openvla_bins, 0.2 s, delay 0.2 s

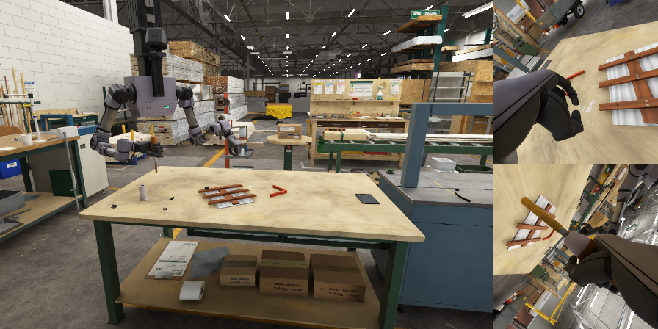R -478 -62 1531, 83 22 -51, 54 -9 83, 0, tips 35 63 103, 21 37 68, 5 36 68, -11 32 64, -25 30 61. L -82 -58 1831, 1 97 26, -80 -15 58, 1, tips 15 -35 109, 22 -58 110, 5 -44 74, -11 -40 66, -27 -37 59. Base. Camera 1384, 0 -97 -26

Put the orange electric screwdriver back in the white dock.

128 128 128 128 128 128 0 128 128 128 128 128 128 128 127 128 128 128 128 128 128 128 128 128 128 128 128 128 3 128 128 128 128 128 128 128 128 128 128 128 128 128 128 128 105 113 116
